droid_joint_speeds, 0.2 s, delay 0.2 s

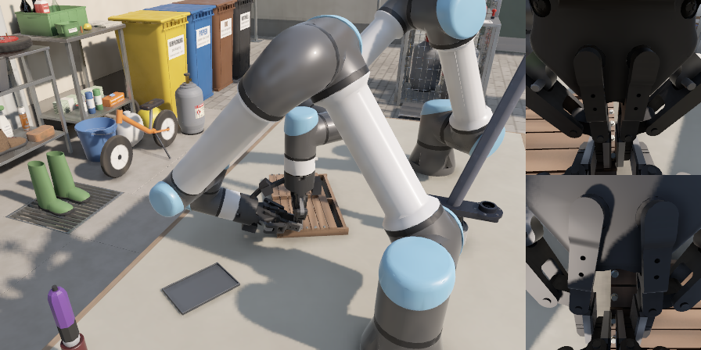R joints 49 29 100 128 91 23, 358 129 813, 0 -1 -100, 44 -90 1, 4. L joints 6 34 104 71 62 11, 374 136 808, -86 -38 -34, -41 91 0, 30. Camera 72 1046 1454, 34 -82 -47, -93 -38 -2

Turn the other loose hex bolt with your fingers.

[0.01, -0.01, 0.01, 0.01, 0.00, -0.02, 1.00, 0.00, 0.00, 0.00, 0.00, 0.00, 0.00, 1.00]
